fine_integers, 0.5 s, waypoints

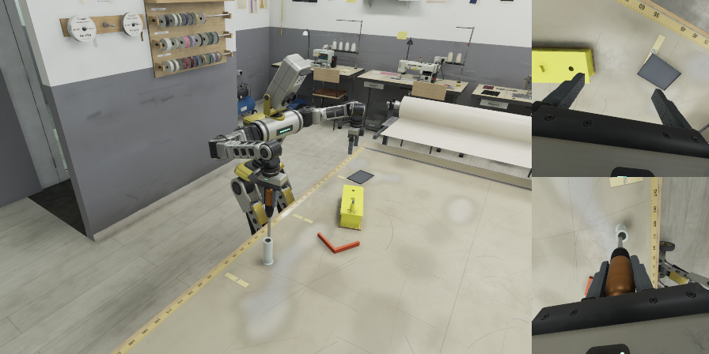R 478 -463 292, 0 1 -100, -97 -26 0, 33. L 351 271 248, 1 0 -100, -34 94 0, 108. Base. Camera 1244 -1223 982, -63 61 -48, 69 72 1
47765,-46265,29171,-24867,19131,79,3284,35138,27083,24828,-5379,30890,-18,10803,0,0,0

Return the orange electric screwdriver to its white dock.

47382,-46345,27930,-24867,19129,73,0,35125,27104,24831,-5380,30888,-22,10803,-1,5,-2
